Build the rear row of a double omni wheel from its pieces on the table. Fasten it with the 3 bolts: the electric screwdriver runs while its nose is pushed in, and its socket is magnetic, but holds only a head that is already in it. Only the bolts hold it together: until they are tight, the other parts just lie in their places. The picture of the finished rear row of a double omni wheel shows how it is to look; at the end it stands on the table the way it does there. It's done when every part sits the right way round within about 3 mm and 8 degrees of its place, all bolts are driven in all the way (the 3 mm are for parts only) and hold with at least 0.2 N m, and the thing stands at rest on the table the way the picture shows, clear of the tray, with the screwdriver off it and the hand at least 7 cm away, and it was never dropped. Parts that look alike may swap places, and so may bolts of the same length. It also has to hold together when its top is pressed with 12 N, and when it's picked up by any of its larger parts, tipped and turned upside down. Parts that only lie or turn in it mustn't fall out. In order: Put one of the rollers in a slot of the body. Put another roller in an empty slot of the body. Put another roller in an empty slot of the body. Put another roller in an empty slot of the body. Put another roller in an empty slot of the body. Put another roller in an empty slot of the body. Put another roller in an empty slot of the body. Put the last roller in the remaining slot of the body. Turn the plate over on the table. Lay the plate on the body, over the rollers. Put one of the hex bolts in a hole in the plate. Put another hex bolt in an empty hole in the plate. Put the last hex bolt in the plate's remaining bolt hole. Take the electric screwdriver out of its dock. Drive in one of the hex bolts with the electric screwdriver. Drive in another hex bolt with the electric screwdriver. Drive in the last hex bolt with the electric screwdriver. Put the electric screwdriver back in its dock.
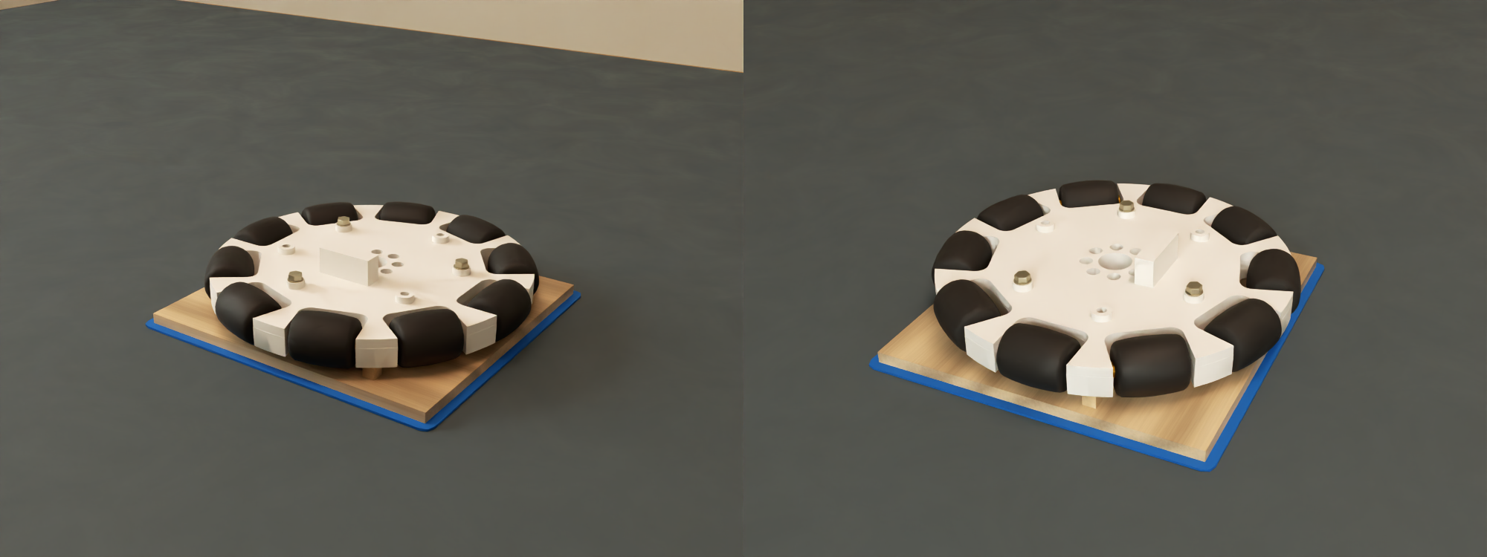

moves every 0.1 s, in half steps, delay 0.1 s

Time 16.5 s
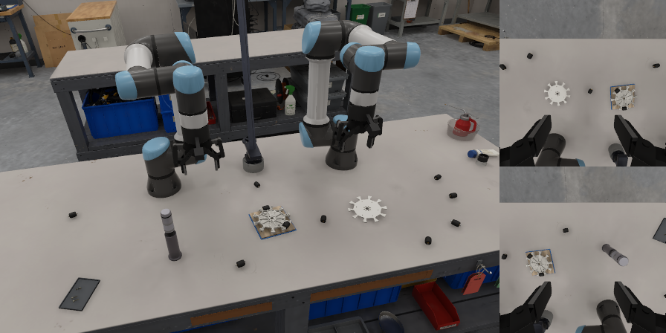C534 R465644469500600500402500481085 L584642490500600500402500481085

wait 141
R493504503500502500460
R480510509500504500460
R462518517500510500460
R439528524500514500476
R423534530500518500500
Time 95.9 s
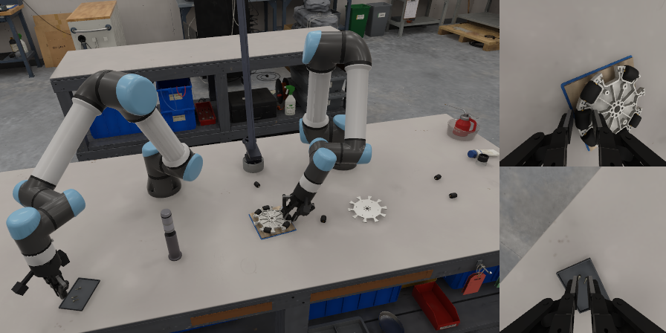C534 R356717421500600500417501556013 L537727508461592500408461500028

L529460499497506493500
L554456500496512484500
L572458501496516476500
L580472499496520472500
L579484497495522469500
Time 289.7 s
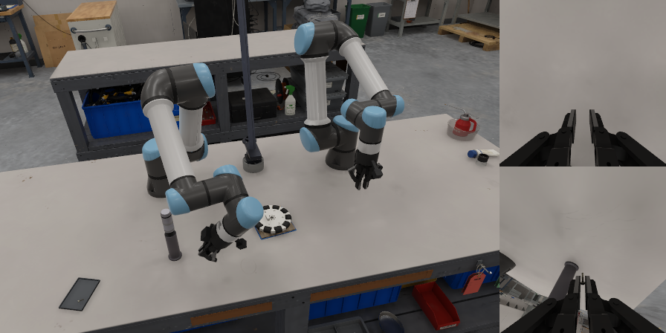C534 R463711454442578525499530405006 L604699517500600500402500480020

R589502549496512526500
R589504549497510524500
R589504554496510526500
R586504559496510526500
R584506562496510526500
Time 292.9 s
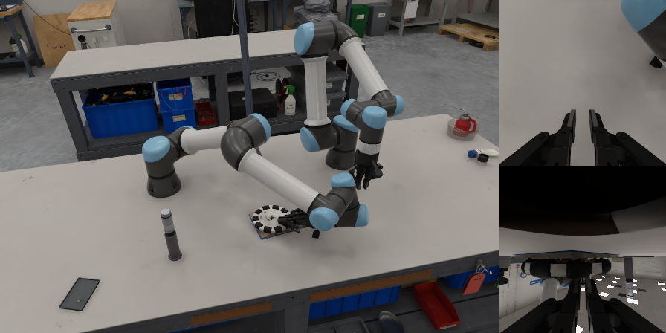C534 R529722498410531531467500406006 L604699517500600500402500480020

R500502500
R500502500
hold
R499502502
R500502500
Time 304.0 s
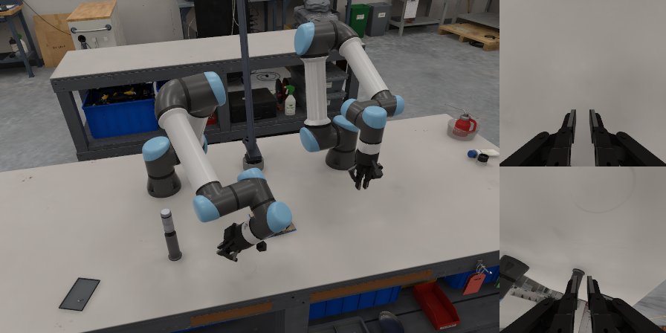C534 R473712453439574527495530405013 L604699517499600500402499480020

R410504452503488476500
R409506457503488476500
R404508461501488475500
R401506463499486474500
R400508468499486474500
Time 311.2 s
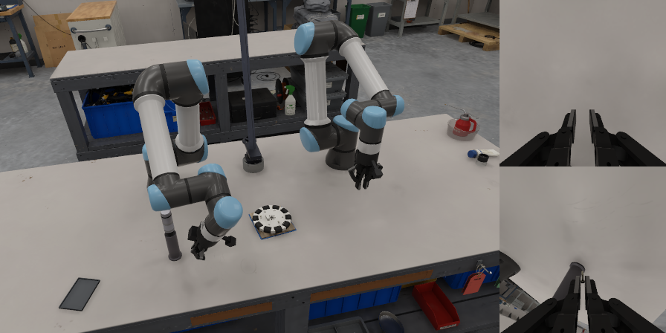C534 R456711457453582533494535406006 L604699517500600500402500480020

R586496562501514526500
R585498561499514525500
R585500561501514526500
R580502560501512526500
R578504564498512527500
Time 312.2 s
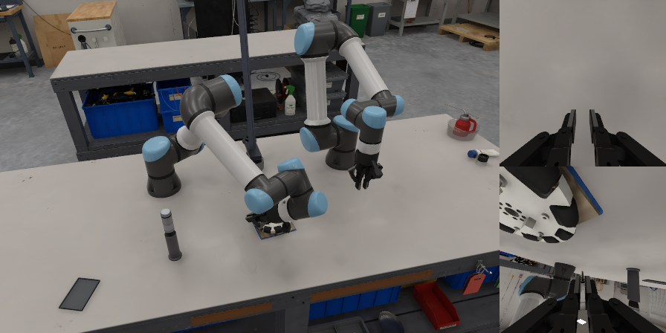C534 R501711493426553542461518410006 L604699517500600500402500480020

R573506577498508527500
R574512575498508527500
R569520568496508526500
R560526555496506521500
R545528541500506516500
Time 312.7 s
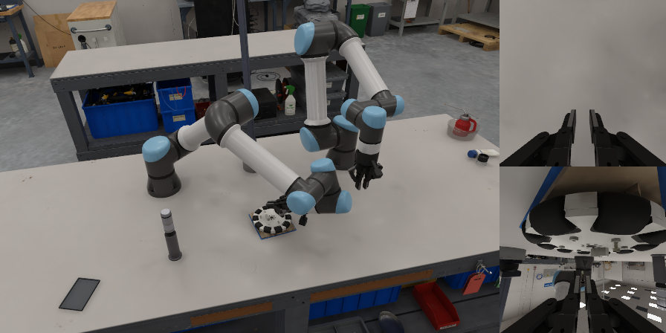C534 R520714512418536545453503412006 L604699517500600500402500480020

R524526522499504509500
R508522507
R502514501
hold
hold
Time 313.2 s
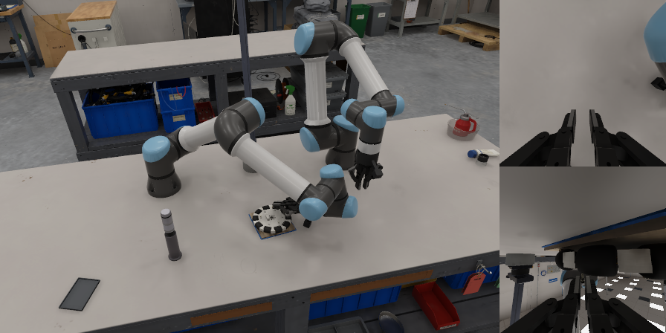C534 R525719517417531546452499412006 L605699517500600500402500480020

hold
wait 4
R501506498
R502508497
R501508498
R501506498
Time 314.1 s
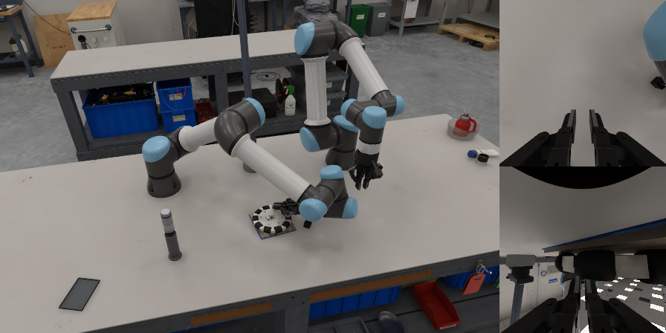C534 R525720516417532546452500413006 L604699517500600500402500480020

R498506499
hold
R500502500
R501502498
R501504498
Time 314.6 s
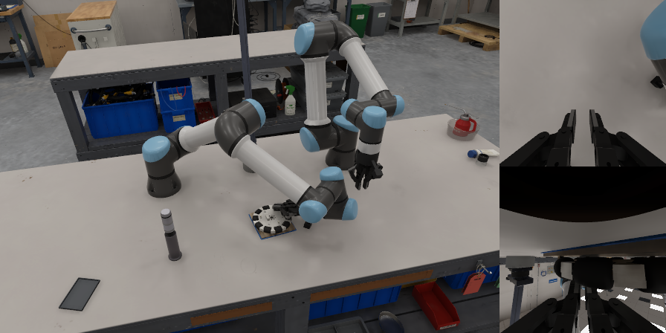C534 R525721516417532546452500413006 L604699517500600500402500480020

hold
hold
R500500500
hold
hold
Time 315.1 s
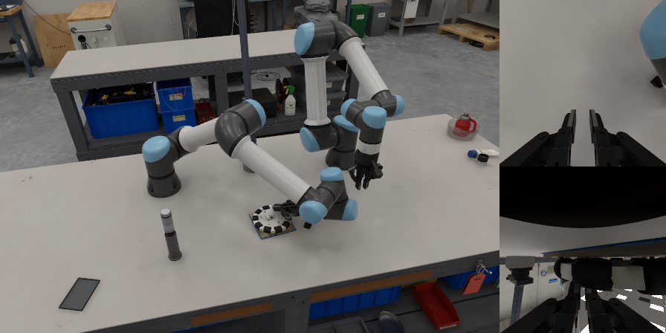C534 R525721516417532546452500413006 L604699517500600500402500480020

hold
hold
hold
hold
hold
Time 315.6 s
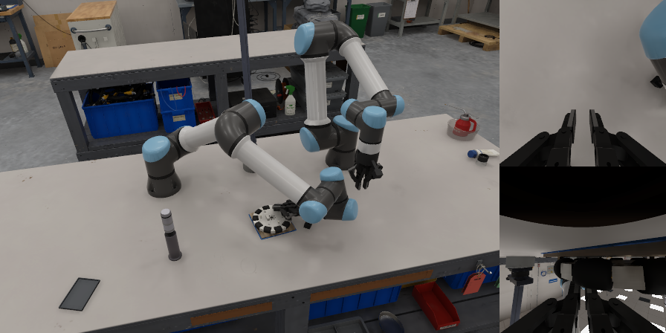C534 R525721516417532546452500413006 L604699517500600500402500480020

R499500502
R500500500
hold
R499502497
hold
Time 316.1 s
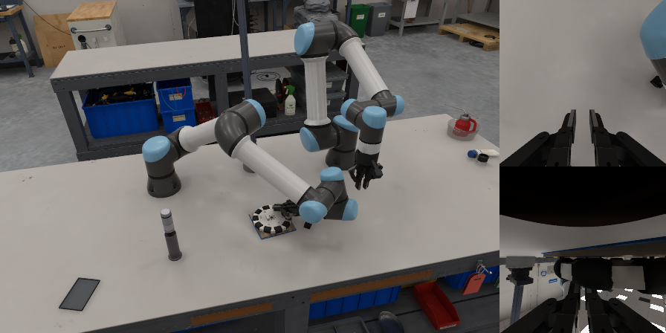C534 R525721516417532546452500413006 L604699517500600500402500480020

R500500500
hold
hold
hold
hold
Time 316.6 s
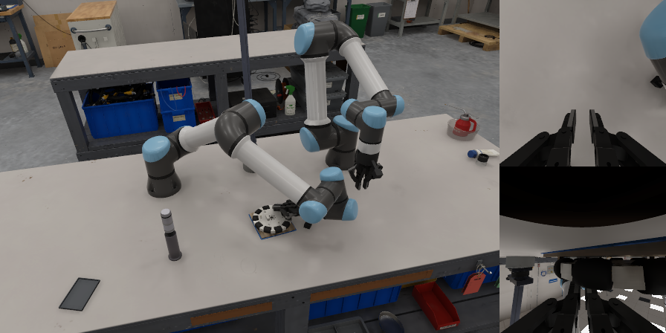C534 R525721516417532546452500413006 L604699517500600500402500480020

hold
hold
R499500497
R498500499
hold
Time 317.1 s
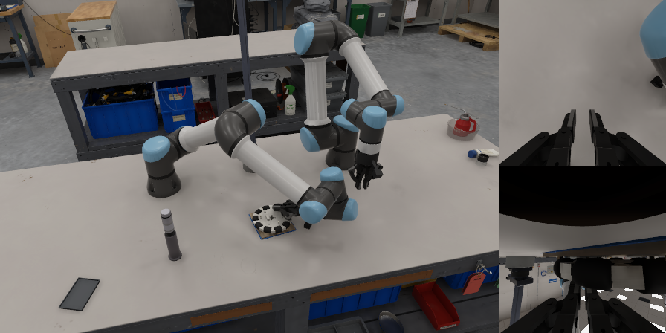C534 R525721516417532546451500413006 L604699517500600500402500480020

R501502503
R501504503
hold
R500502500
hold
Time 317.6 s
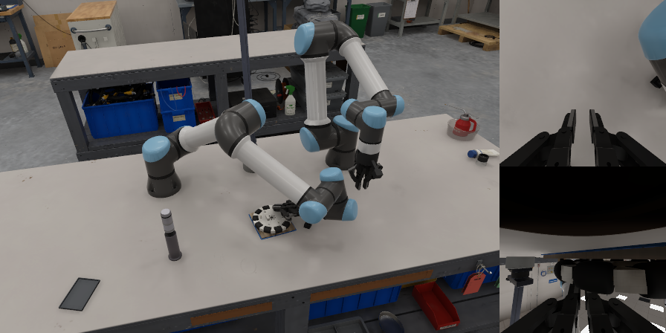C534 R525722516417532546452500412006 L604699517500600500402500480020

hold
hold
hold
R500502500
hold
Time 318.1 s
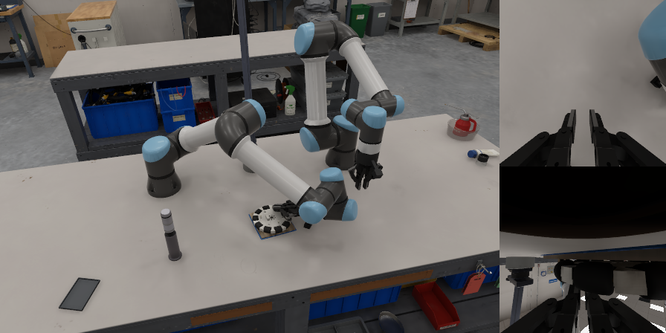C534 R525722516417532546452500413006 L604699517500600500402500480020

R500502500
R500500500500500500514
R500500500502500501507
hold
hold
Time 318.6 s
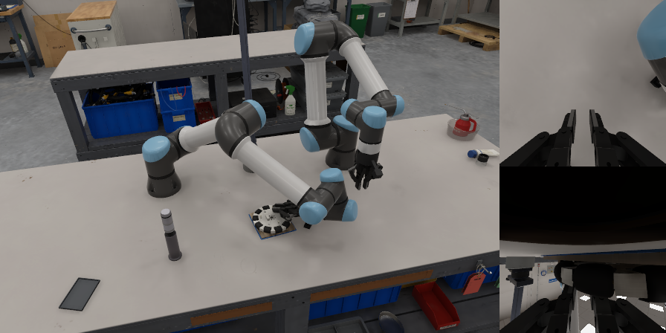C534 R525722516417531546452500413012 L604699517500600500402500480020

hold
R501496498
R504494498
R504492498
R504492500
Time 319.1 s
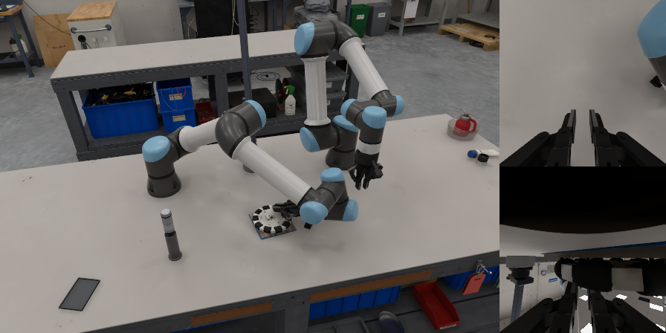C534 R526721516417531546452500413013 L604699517500600500402500480020

R505490499
R504492498
R502492497
R503492499
R503490499
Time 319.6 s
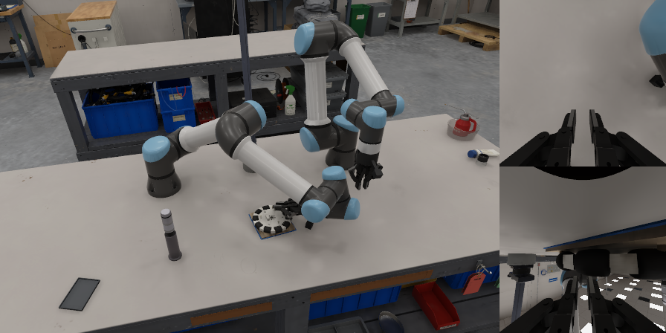C534 R527719515417531546452500413013 L604699517500600500402500480020

R503490499
R501492498
R501492498
R501492498
R503494499
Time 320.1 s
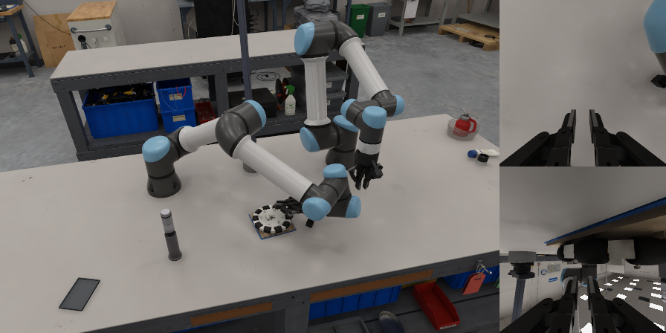C534 R527717515417531546452500413013 L604699517500600500402500480020

hold
R500500500
hold
hold
hold
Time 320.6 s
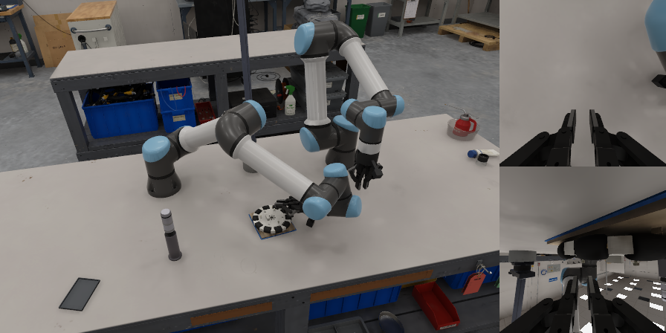C534 R527716515417531546452500413013 L604699517500600500402500480020

hold
hold
hold
hold
hold
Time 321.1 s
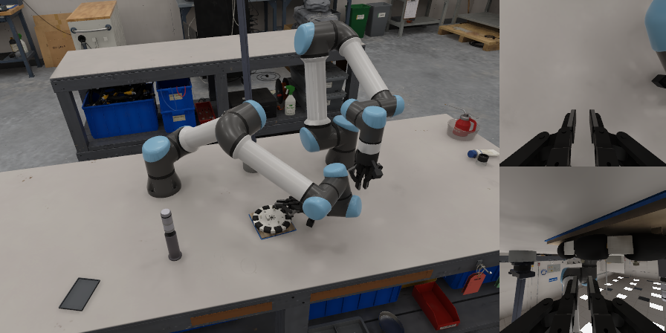C534 R527716515417531546452500413013 L604699517500600500402500480020

hold
hold
hold
hold
hold
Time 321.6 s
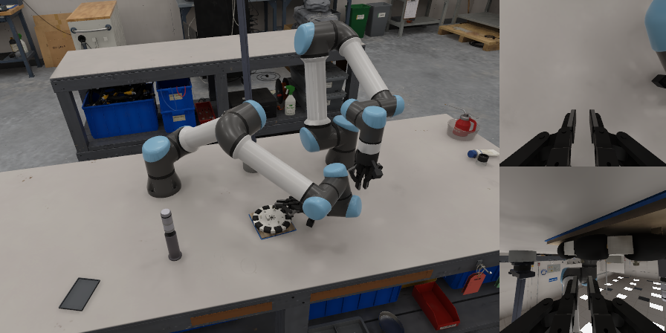C534 R527716515417531546452500413013 L604699517500600500402500480020

hold
hold
hold
hold
hold
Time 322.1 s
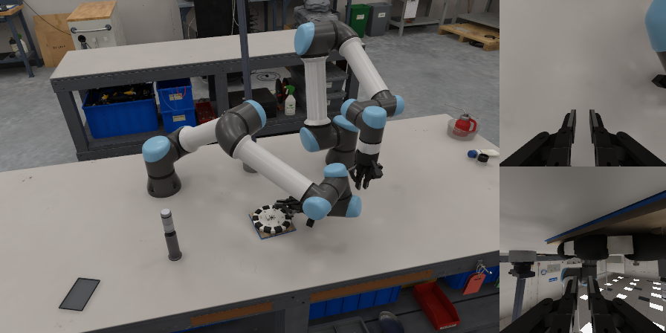C534 R527716515417531546452500413013 L604699517500600500402500480020

hold
hold
hold
hold
hold
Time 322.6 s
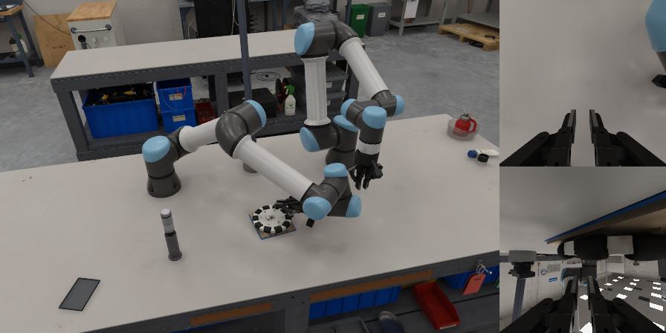C534 R527716515417531546452500413013 L604699517500600500402500480020

hold
hold
hold
hold
hold
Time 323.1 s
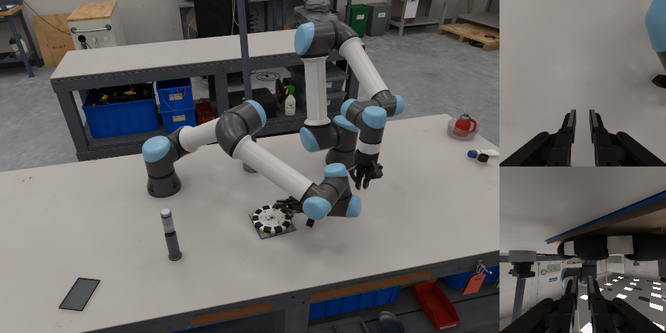C534 R527716515417531546452500413013 L604699517500600500402500480020

hold
hold
hold
hold
hold
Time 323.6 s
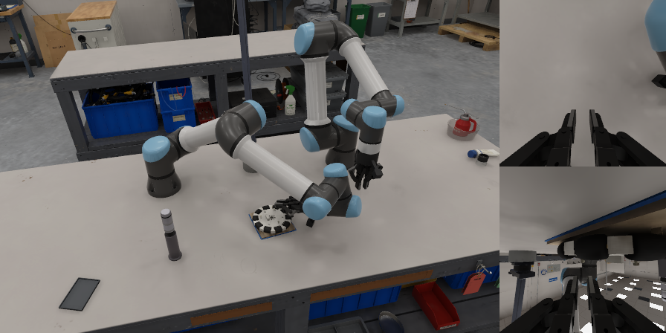C534 R527716515417531546452500413013 L604699517500600500402500480020

hold
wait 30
R500498500 L500500500500500500480
R497488498499500497500 L494502499501496503500
R491476492498500496500 L485502498500492507500
R475464480495500490500 L474506496500486512500
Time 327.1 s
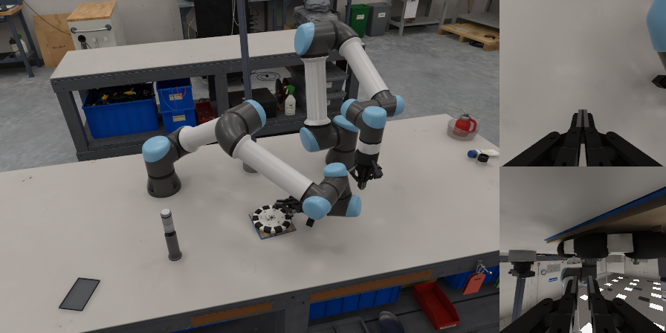C534 R527715515417532546452500413013 L604699517499600500402499479000

R458456470493500481540 L464510494501480517500
R439452461489498475540 L456512495502476520500
R428456461489498472540 L453510493504474521500
R421454461488498469513 L451510492505472522500
R416452461486498468500 L449512492506472525500
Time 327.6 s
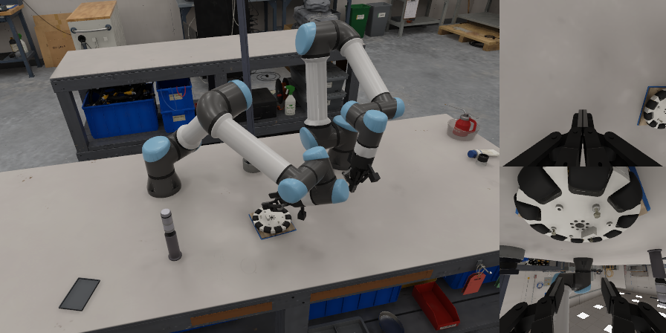C534 R514705507424548543452502412053 L594701515484599501409485461000

R418456462487496471500 L450512493506474525500
R414462460487496471500 L449510492507474523500
R412466460487496471500 L449510492509474524500
R410466459485496470500 L449510492509474524500
R414464460485496470500 L449510492512474523500
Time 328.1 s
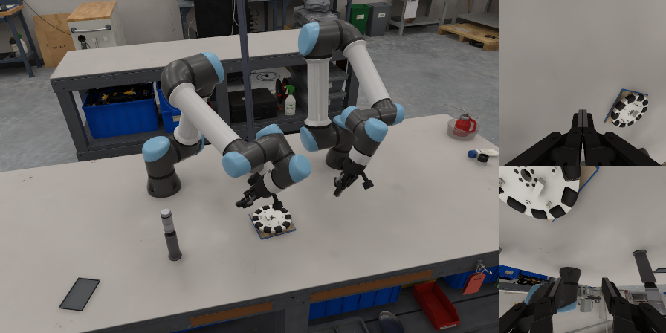C534 R491694496439571535455505411056 L580704513463593501426472438000

R419460460485494470500 L449510492512474523500
R421460461484494472500 L450512493514474523500
R423462461486496473500 L451512492514476523500
R423464461486496473500 L450510490514478523500
R423464461486496473500 L449510492516478524500
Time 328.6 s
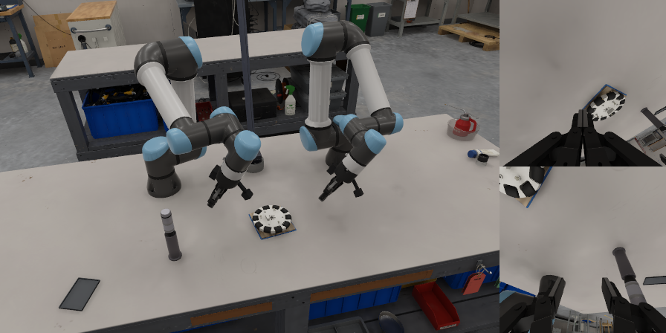C534 R468684486460589523460506409056 L566707511445583501450468419000

R420462458484494472500 L449510492518478525500
R418460457483494474500 L450510493518478525500
R417460459485496475500 L449510495519480523500
R418464462487496476500 L449512495519480523500
R428472468487496478500 L449512492519480523500
